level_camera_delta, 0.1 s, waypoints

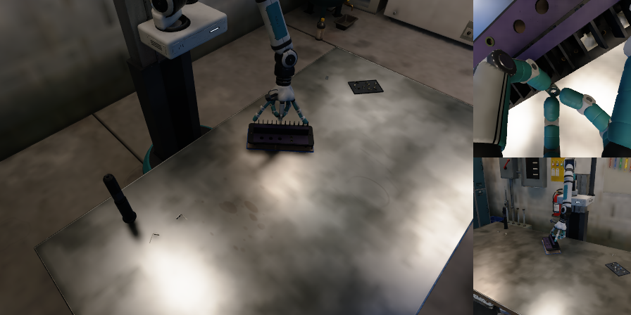R 171 896 973, -3 95 -31, 8 32 95, 17, tips 0 -16 133, 103 -33 137, 10 13 132, -11 14 132, -103 -33 138. Base. Camera 973, -1 76 65, 100 1 0

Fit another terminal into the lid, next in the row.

R499502500500500500486t500503498i499500501m497498498r503498498l496499497 B500500500
